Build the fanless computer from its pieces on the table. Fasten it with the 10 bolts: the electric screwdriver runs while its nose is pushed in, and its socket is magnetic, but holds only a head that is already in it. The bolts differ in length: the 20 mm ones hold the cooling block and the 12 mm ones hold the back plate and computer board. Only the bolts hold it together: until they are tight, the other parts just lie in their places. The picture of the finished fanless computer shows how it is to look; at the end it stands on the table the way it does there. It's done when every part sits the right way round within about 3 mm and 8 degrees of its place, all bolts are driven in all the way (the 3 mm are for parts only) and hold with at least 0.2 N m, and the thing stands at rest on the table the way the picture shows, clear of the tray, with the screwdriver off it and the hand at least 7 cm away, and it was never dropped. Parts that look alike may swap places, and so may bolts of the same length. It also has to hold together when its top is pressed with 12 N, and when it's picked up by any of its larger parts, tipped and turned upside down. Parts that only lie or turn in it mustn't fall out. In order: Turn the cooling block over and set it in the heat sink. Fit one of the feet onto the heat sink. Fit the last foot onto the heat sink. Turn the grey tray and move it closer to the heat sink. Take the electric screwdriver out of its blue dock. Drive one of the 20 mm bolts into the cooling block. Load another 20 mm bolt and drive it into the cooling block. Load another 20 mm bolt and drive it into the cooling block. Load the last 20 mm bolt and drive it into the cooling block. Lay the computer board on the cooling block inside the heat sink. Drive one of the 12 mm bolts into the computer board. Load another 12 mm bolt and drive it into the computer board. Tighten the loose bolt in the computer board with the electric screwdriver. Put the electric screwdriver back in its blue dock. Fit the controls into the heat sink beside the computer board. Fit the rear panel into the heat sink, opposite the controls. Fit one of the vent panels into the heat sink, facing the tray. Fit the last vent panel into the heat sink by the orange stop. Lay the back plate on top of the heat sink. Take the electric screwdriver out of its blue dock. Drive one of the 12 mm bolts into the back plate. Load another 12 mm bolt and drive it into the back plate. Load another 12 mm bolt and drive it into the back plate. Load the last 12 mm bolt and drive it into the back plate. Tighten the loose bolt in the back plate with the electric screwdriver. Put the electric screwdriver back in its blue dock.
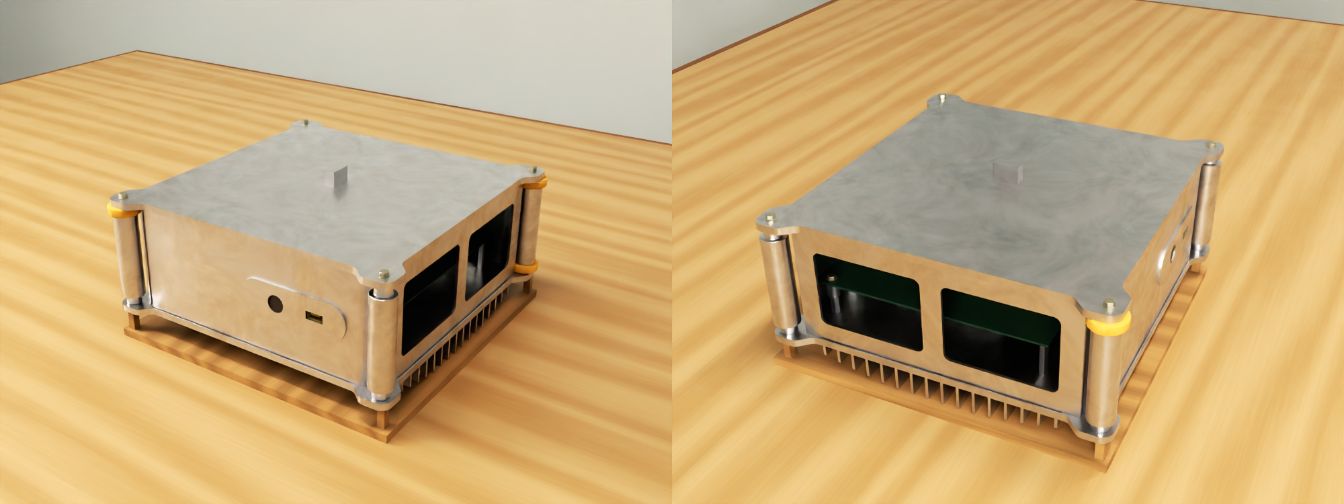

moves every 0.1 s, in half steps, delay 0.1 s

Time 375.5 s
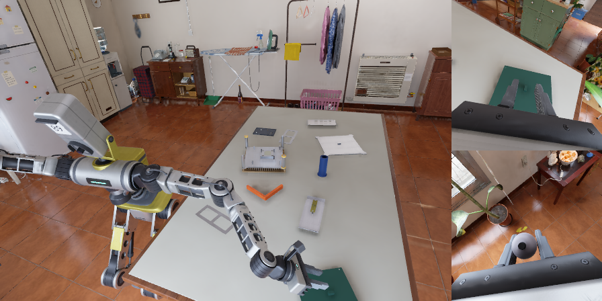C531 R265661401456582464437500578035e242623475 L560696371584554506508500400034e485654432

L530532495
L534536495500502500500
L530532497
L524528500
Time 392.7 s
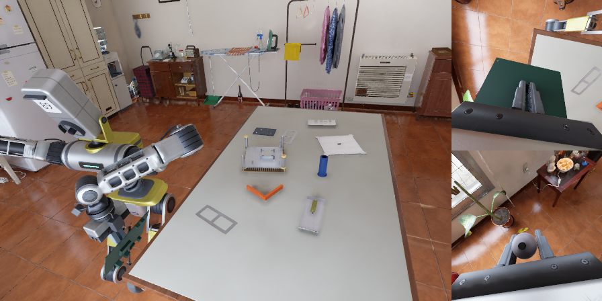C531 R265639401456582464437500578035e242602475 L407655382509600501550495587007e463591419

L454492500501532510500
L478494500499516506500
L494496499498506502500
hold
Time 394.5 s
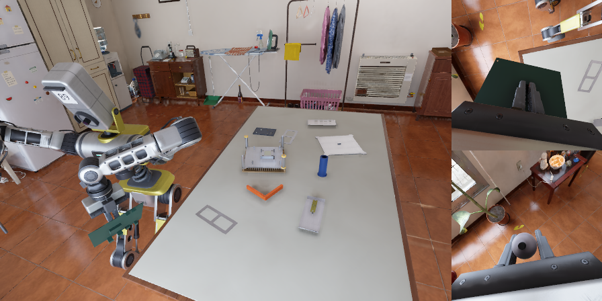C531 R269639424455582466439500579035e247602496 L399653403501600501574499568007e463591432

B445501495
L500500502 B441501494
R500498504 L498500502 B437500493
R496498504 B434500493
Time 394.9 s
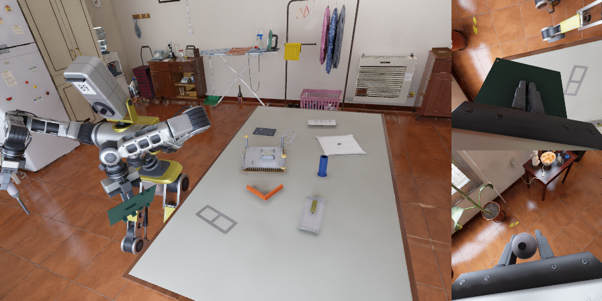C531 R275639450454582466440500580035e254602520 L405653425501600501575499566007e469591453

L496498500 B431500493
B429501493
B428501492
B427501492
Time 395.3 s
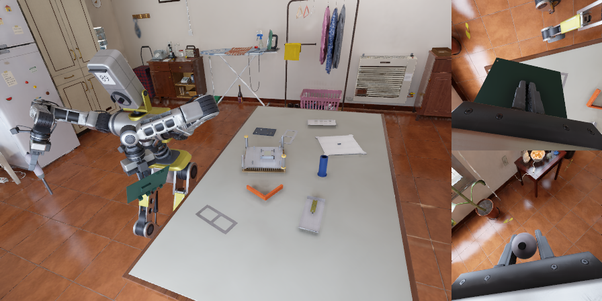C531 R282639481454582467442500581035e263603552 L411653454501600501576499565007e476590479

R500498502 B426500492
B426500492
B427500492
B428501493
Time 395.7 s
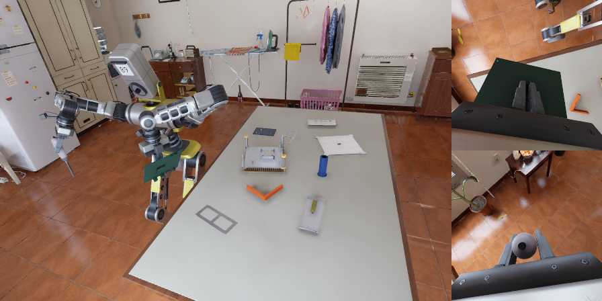C531 R291639514453582468444500583035e273603585 L419653483501600500578499563007e484590507

R502498498 B430501493
L502500500 B432501493
B435500493
R500500500 B439500494
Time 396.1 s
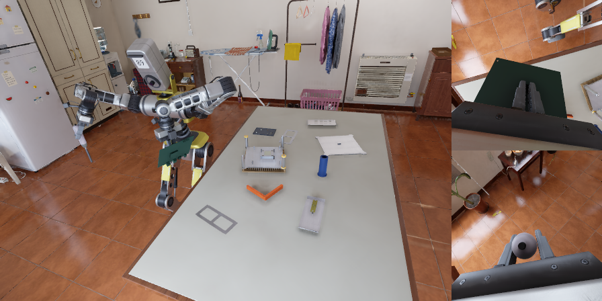C531 R300639544452582469446500584035e284603616 L428653511501600500579499561007e494590533

B442500494
R502500498 B446500494
L502498500 B451500495
R502498498 L502500500 B456500495
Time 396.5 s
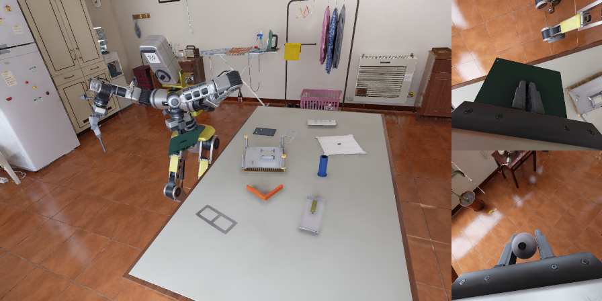C531 R308639569452582470447500585035e294603642 L435653533501600500580499560007e502590555

R502498496 L504500500 B461501496
B467501497
R502500498 B473500497
R502500496 B478500497
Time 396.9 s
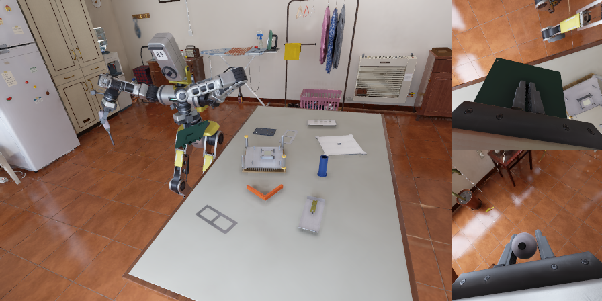C531 R314639584451582471448500586035e301602659 L441653548501600500581499559007e508591571

L500500500 B484500498
R502498498500498500500 L504500500 B491500499
R502498496 L504500498500498500500 B497500501
R501500492 L504500500 B501500505
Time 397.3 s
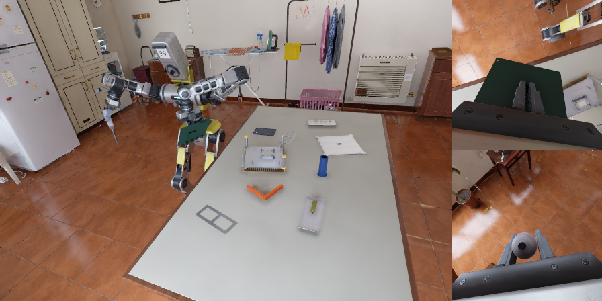C531 R317639590451582471448500585035e304602666 L443653554501600500581499559007e511591577

R507500489500498500500 L510500501500496500500 B502500512
R512498483500496500500 L518500502500496500500 B502500519
R516496478500494500500 L522500504500494500500 B502500526
R520498476500494500500 L525500506500494500500 B502500533
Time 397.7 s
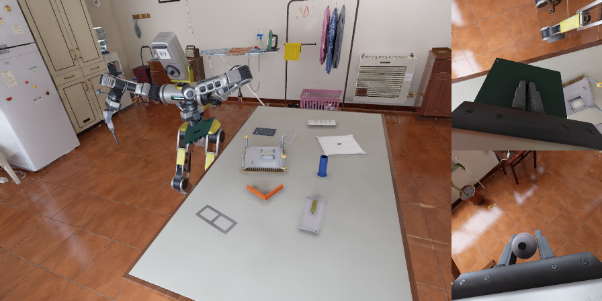C531 R321639582454583468443500582035e304602659 L450653554501600500577499564007e515591580

R520498478500494500500 L525500506500494500500 B503500541
R520498478498492500500 L523498506500494500500 B504500547
R520498478498492500500 L523500508500494500500 B505500553
R518498482500494500500 L521500508500494498500 B506500558
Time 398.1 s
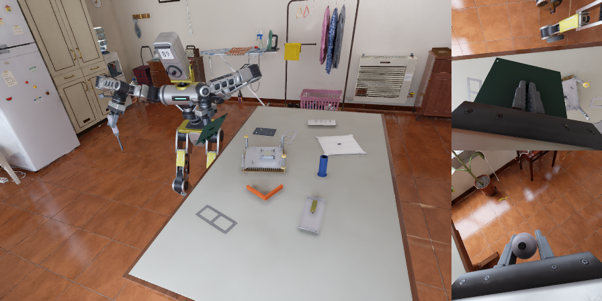C531 R336639563460582460429500570035e307600639 L468653558501600500564499577007e528594593

R519498486500496500500 L519500508500494500500 B506500563
R519498486500496500500 L517498508500496500500 B506501568
R519498488500494500500 L515498511500496500500 B507501573
R519498490 L515500511500496500500 B508501576
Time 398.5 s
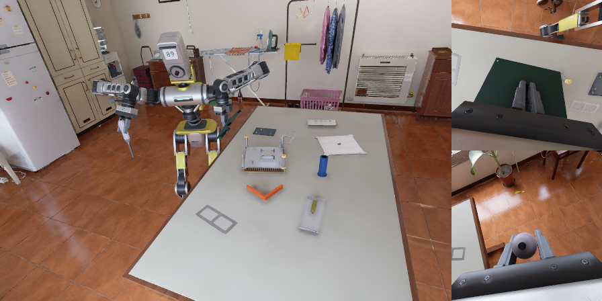C531 R360639541470583452415500552035e315599611 L490653568501600500545499589007e541596613

R515498493500496500500 L511500509500496500500 B508500579
R512498495 L509500507500496498500e509512505 B507500581
R510498497498496500500 L507500507 B507501583
R510498499 L505500508500498500500 B508501584
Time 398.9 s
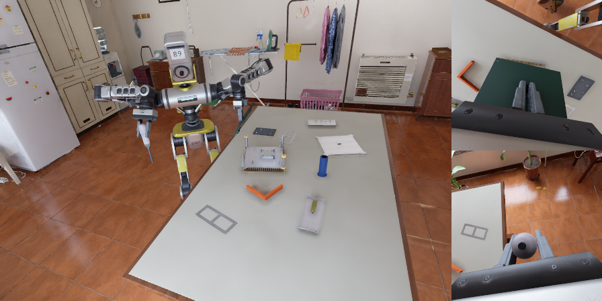C531 R393639525484583446404500528035e331598581 L511653584501600500519499598007e550599641

R508498501 B508500585
R504498500 L500498502 B508500585
L500498502 B508501583
R498498502 B508501582
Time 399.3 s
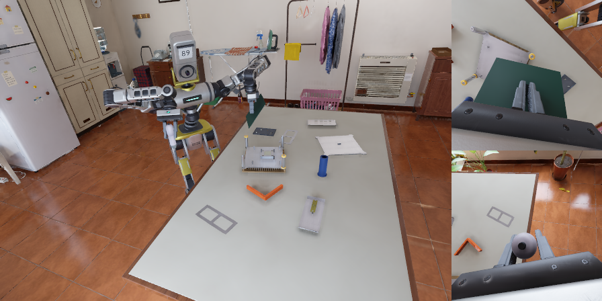C531 R429639517499582443400500502035e354598555 L527653605501600501493500600007e550600670

R496498502 L500500498 B508501580
R492498501500502500500 L497500494 B507500577
R488498499 L497500490502502500500 B507500573
R486498497500502500500 L497498490500504500500 B507500569
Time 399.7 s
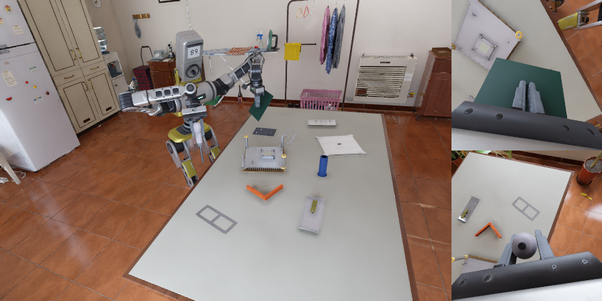C531 R461639518512582445402500479035e380598538 L536653626500600501470499595007e544599695

R486498495500504500500 L497498488500504500500 B506501565
R486498495500504500500 L499500488500504500500 B505501560
R482498496500504500500 L499500486500504500500 B505500555
R477498494500504500500 L498498482500504500500 B505500549
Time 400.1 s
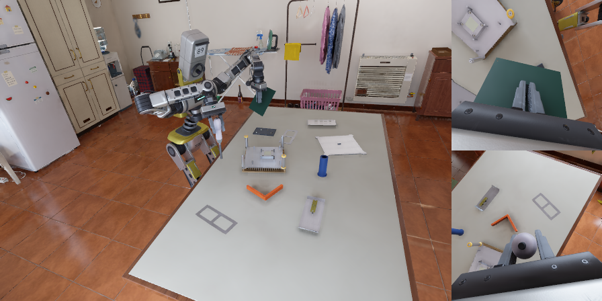C531 R484639523521582447407500463035e402599528 L540653643500600501455499589007e534598712

R477500490500506500500 L498498478500504500500 B504500542
R477498490500506500500e478500500 L500500478500506500500 B503500535
R475498488500506500500 L500500478500506500500 B503500529
R473498488500506500500 L500498478500506500500 B502500522
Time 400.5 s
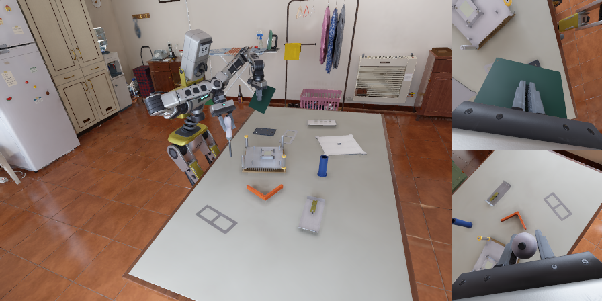C531 R495639527525582449411500455035e415599523 L541653650500600501448499585007e527595720

R475498486500506500500 L502498476500506500500 B501500514
R473498486500506500500 L500500476500508498500 B501500507
R473498486500506500500 L500500476500508498500
R477500490500506500500 L502500480
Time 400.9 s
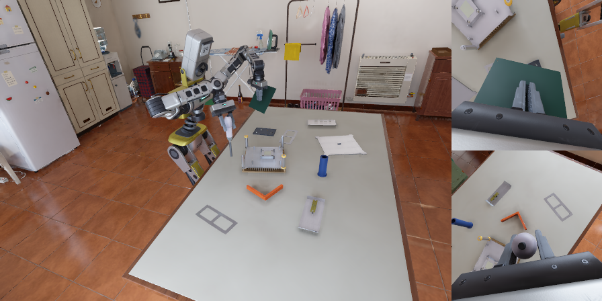C531 R494639526525582449410500456035e417601521 L542653649500600501449499586007e525592719

R485498493500504500500 L501498486500502500500
R492498497 L499498494498502500500
hold
L500500500
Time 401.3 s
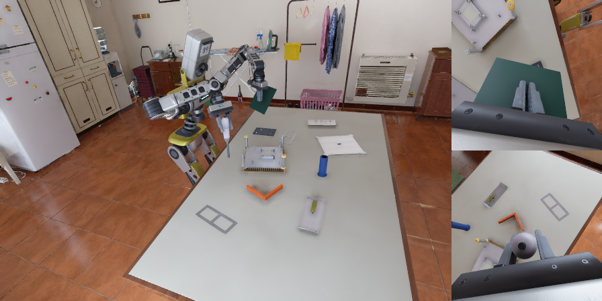C531 R491639524524582449409500458035e414603521 L542653646500600501451500587007e526591716

hold
hold
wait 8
Le492488497
Le483472492
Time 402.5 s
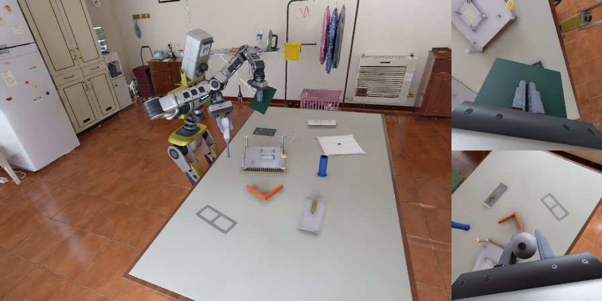C531 R491639524523582448409500458035e414603521 L542653646500600501451500587007e526591716

Le477464488
Le475464486
L502502504498498500500e479476494
L513512513492492499500
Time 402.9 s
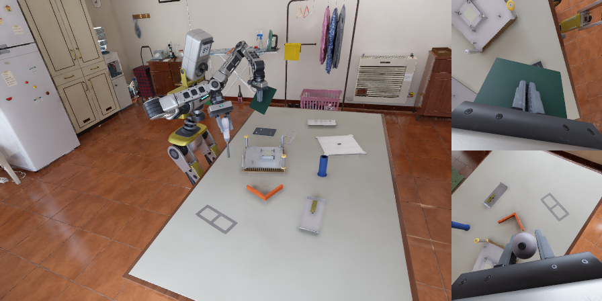C531 R491640524523582449409500458035e414603521 L542653646500600500450500587007e522584714

L526526524486484499500
L539538534478476502500
L548542542474472502500
L550544546472470503500
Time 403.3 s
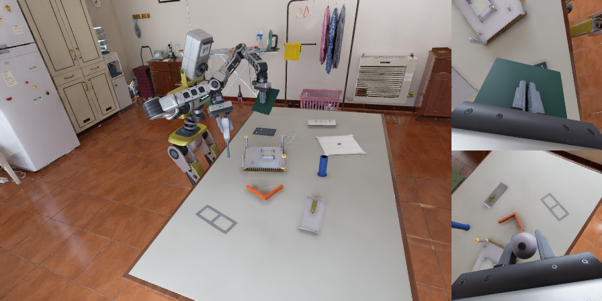C531 R491639524524582449409500458035e414603521 L548659651500599488439510579007e521589722

L551544548472470503500e491590575
L551544548474472504500
L553544547474472506500
L551546550473472509500
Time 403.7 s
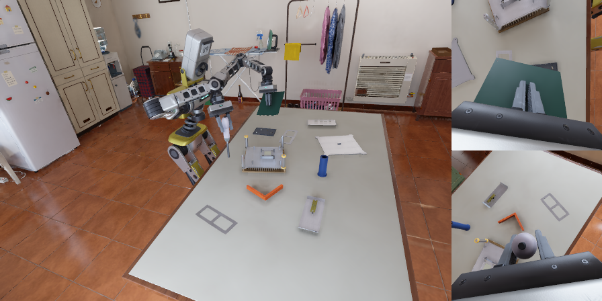C531 R491639524524582449409500458035e414602521 L560669662502595468423522560007e519608738

L549546550473472511500
L549546548473474513500
L550544546473474513500
L551544548473474515500
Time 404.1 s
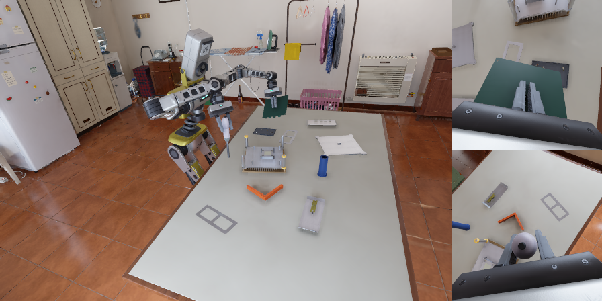C531 R491639524524582449409500458035e414602520 L571679672502586449411525538007e514631746

L551544550473476517500
L551544548471476517500e497544494
L551542548471476517500
L549540548472478519500
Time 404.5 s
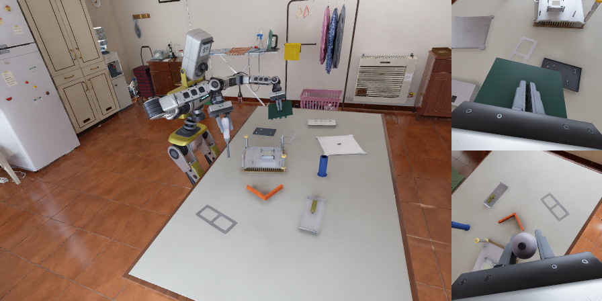C531 R491640524524582449409500458035e414603521 L581688682504573432403519516007e512645747

L551538550474480519500
L549542548474480521500
L542548542476484520500
L529550529483488514500
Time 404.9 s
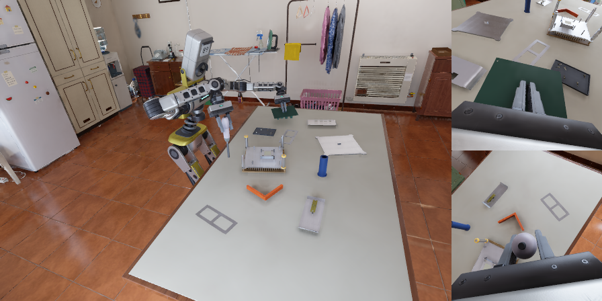C531 R491639524524582449409500458035e414603521 L592697693505558419400506498007e516657740

L516550517491494507500
L505550510496496504500
L502546504
L502532500500500500500
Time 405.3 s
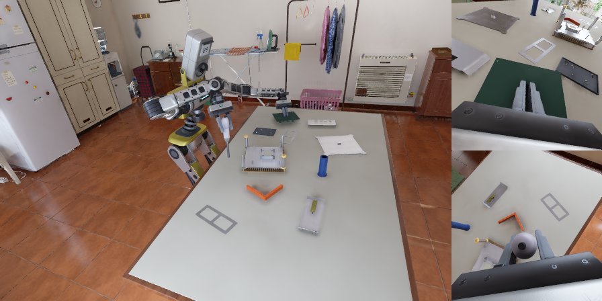C531 R491639524524582449409500458035e414603521 L595708696505552415400500494007e523664730

L500520500
L498514500
L498508502
L500504500
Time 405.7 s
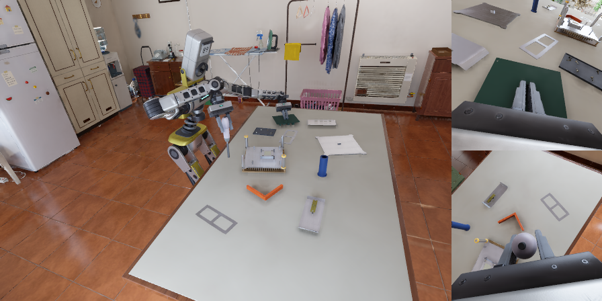C531 R491639524524582448409500458035e414603521 L595712696505552415400500494007e524665727

hold
hold
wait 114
L500500500500500500527
hold
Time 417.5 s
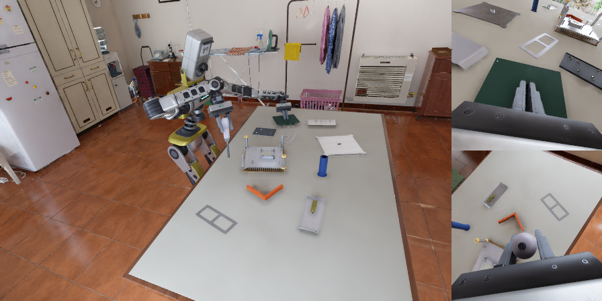C531 R491639524524582449409500458035e414603521 L595712696505553415400500494007e524665727

hold
hold
hold
L500498500
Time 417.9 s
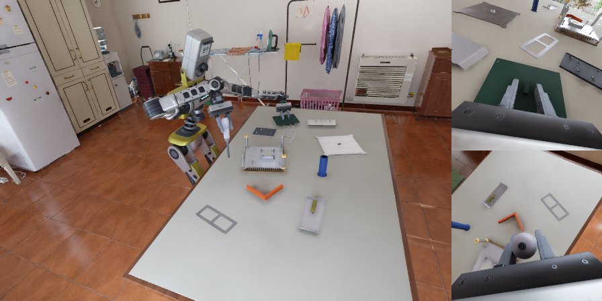C531 R491639524524582449409500458035e414603521 L595712696505553415400500494034e524665727

L500494500
L500490500
L500480502
L500468502
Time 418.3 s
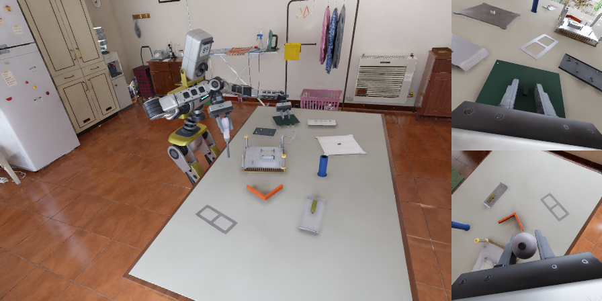C531 R491639524524582449409500458035e414603521 L595711696505553415400500494034e524665728

L502454502510500501503
L502446500528500501500
L498448502544500502495
L498458502559500505500
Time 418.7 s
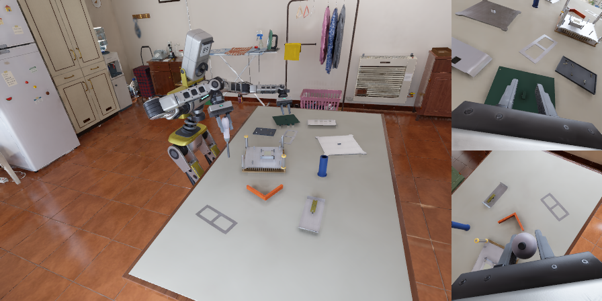C531 R491639524523582448409500458035e414603521 L595701696505564423400500494036e522660734

L498466502567500506500
L500466502569500504500
L500466504565500504496
L500468504559500505500
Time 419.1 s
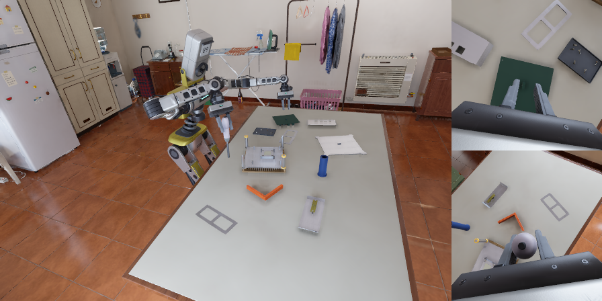C531 R491639524523582448409500458035e414603521 L595693697502593463400500494026e524650736

L500474504549500504500
L500482504532500501500
L500490502518500500500
hold
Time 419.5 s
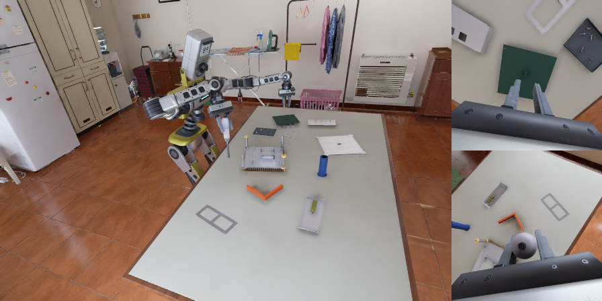C531 R491639524524582448409500458035e414603521 L595688698500600493400500493026e530649729

hold
hold
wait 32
L500502502
L500516502
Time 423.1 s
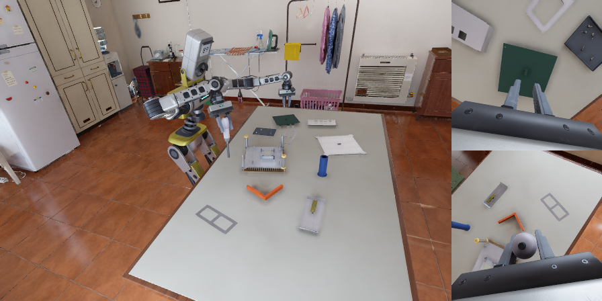C531 R491639524524582449409500458035e414603521 L595688697500600495400499494026e531648729

L498536500
L498558500
L500574500
L500576500
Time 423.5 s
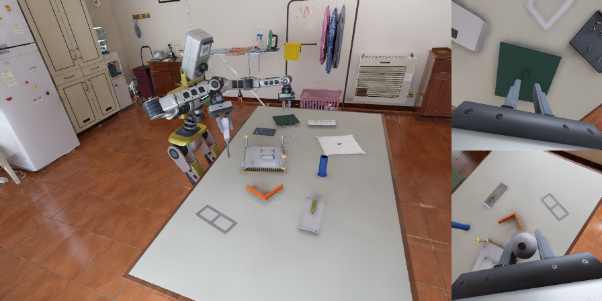C531 R491639524524582449409500458035e414603521 L595697698500600495400499494026e530650729

L502566500
L502552500
L500542498
L498530500
